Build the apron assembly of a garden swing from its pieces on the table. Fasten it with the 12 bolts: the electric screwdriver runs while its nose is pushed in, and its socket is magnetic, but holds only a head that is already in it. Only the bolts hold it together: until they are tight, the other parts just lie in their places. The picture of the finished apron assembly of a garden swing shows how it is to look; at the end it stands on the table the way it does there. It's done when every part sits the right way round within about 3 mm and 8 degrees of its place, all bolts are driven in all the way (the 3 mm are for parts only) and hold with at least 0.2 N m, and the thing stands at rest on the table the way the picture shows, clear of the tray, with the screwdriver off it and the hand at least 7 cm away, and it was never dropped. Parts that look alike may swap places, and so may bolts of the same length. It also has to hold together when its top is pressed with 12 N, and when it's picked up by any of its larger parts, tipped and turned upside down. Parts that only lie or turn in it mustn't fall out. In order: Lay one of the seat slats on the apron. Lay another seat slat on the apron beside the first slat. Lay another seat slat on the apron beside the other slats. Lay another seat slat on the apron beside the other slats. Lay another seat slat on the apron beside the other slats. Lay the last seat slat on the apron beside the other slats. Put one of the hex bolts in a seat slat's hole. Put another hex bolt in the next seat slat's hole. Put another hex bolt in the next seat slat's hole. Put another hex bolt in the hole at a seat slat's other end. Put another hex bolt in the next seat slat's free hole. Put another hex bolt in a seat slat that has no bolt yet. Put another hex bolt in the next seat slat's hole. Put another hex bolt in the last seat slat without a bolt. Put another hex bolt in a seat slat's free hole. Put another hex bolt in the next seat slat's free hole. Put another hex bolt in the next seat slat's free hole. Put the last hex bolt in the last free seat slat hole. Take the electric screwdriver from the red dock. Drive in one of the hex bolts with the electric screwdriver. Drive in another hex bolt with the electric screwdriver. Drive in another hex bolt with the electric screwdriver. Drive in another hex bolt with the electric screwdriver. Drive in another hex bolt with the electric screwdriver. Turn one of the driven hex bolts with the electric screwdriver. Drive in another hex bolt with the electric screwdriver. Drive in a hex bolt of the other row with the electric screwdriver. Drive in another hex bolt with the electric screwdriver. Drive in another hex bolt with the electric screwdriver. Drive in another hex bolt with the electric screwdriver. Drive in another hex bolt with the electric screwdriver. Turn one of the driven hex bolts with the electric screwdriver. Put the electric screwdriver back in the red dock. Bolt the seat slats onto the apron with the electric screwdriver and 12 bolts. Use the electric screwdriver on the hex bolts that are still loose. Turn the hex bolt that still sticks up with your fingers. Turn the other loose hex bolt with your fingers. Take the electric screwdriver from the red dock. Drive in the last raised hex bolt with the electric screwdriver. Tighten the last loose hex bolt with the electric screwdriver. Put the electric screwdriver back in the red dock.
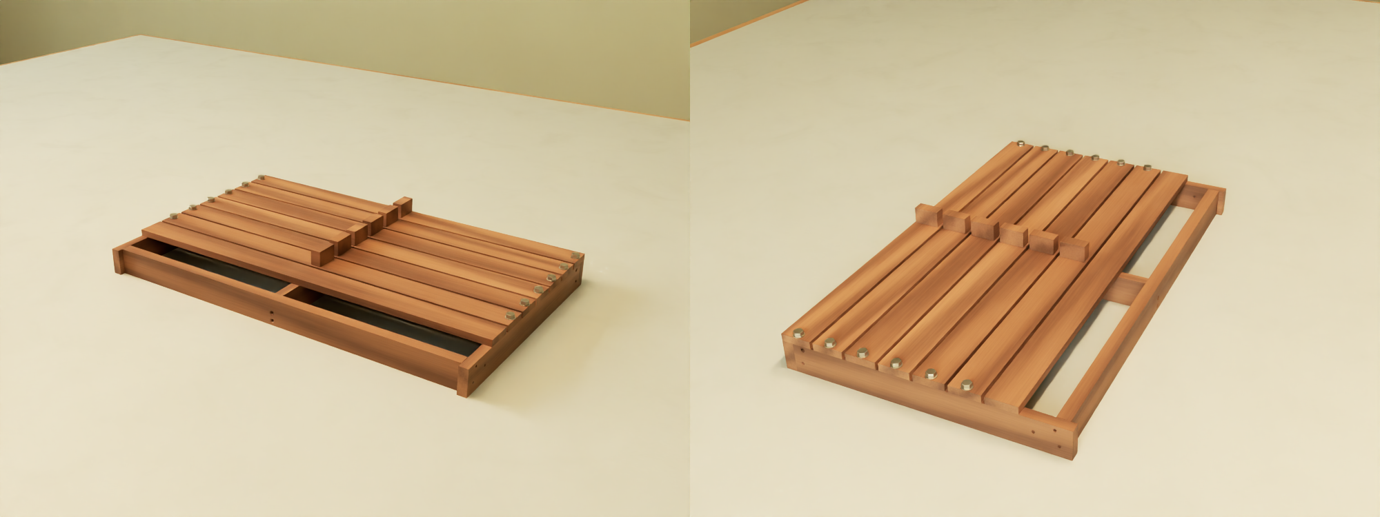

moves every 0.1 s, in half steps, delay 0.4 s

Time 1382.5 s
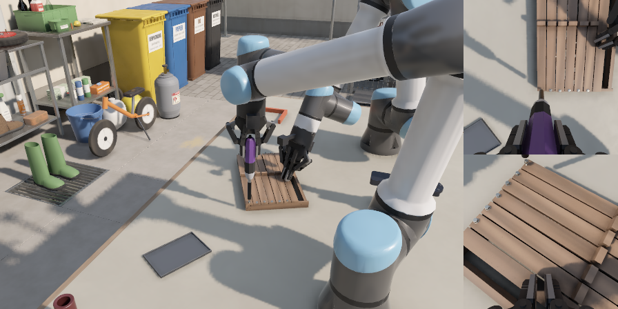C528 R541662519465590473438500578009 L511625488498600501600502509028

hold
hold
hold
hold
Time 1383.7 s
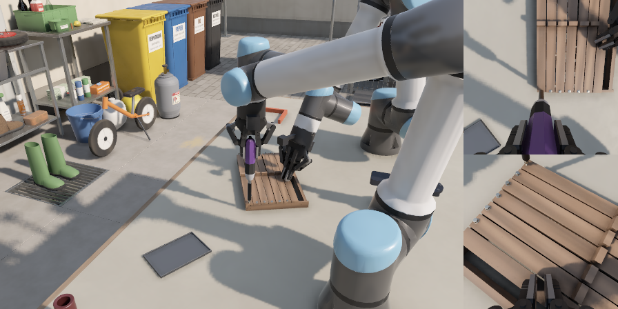C528 R541662519465590473438500578009 L511625488498600501600502509028

hold
hold
hold
hold
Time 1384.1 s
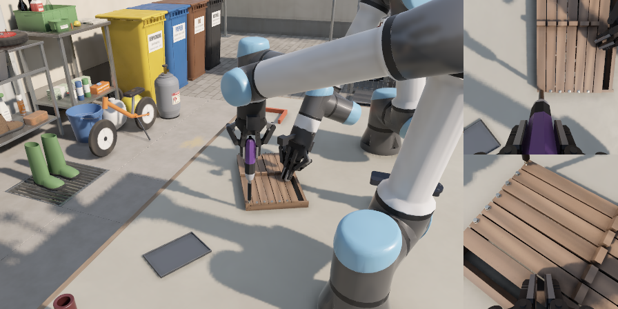C528 R541662519465590473438500578009 L511625488498600501600502509028

hold
hold
hold
hold
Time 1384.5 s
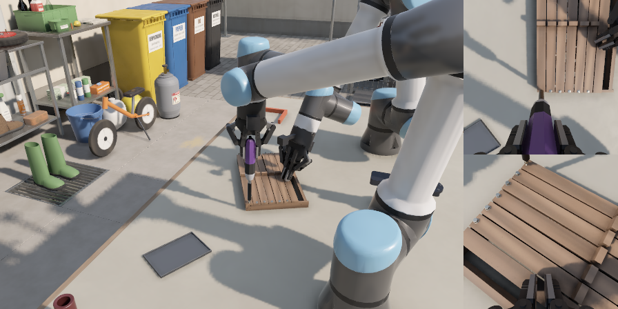C528 R541662519465590473438500578009 L511625488498600501600502509028

hold
hold
hold
hold
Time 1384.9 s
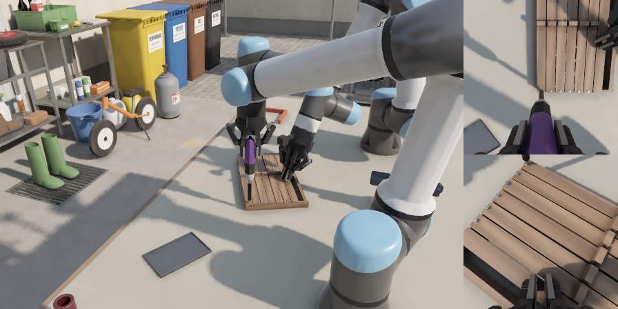C528 R541662519465590473438500578009 L511625488498600501600502509028

hold
hold
L500502500
L500506500
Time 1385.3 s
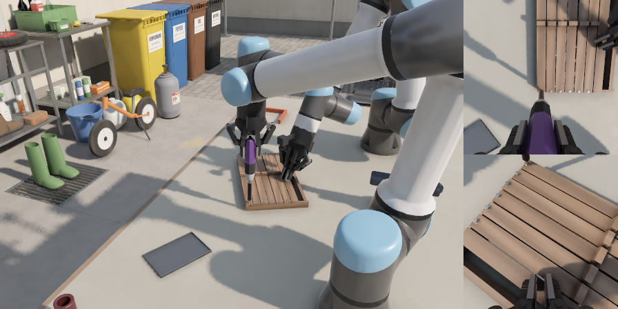C528 R541662519465590473438500578009 L511625488498600501600502509028

L500506500
L500506500
hold
hold
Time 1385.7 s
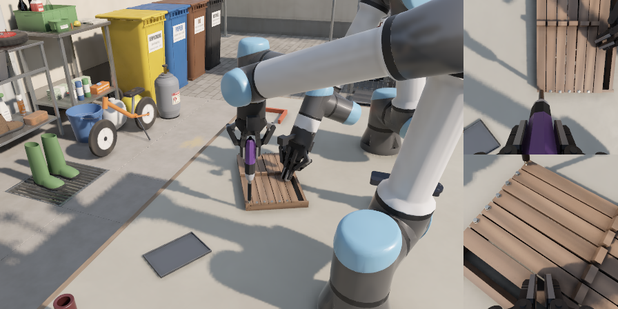C528 R541662519465590473438500578009 L511626488498600501600502509028

L499502498
hold
hold
L499504498
